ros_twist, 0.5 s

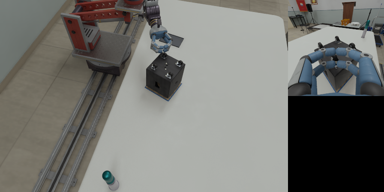R 658 -610 213, 48 -84 -26, -87 -49 0, 0, tips 19 -6 130, 18 7 130, -18 9 131, -18 -9 131. Base. Camera 770 -1397 1001, -15 52 -84, 96 27 0

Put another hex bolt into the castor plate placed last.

twist: {linear: {x: 0.002, y: 0.001, z: -0.010}, angular: {x: 0.00, y: 0.00, z: 0.00}}
gripper: {position: 0.000}
thumb: {thumb_x: 0.001, thumb_y: -0.001, thumb_z: 0.001}
index: {index_x: 0.000, index_y: 0.001, index_z: 0.002}
middle: {middle_x: 0.000, middle_y: 0.002, middle_z: 0.002}
ring: {ring_x: 0.000, ring_y: -0.002, ring_z: 0.002}
cmd_vel: {linear: {x: 0.000, y: 0.000}, angular: {z: 0.000}}
